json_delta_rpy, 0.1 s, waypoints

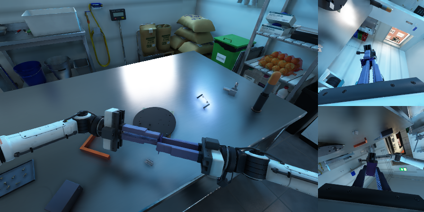R 418 -10 919, 26 97 -1, -84 23 50, 33. L 430 11 930, -26 -96 2, 48 -12 87, 10. Base. Head 0 41. Camera 154 0 1306, 75 0 -66, 0 -100 0

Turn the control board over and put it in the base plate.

{"right": {"position": {"x": 0.2, "y": 0.8, "z": 0.1}, "rotation": {"roll": 0.5, "pitch": -0.2, "yaw": 0.0}, "grip": 0.39}, "left": {"position": {"x": -0.2, "y": -0.1, "z": -1.4}, "rotation": {"roll": 0.3, "pitch": 0.0, "yaw": 0.0}, "grip": 0.00}, "head": {"pan": 0.1, "tilt": 0.0}}
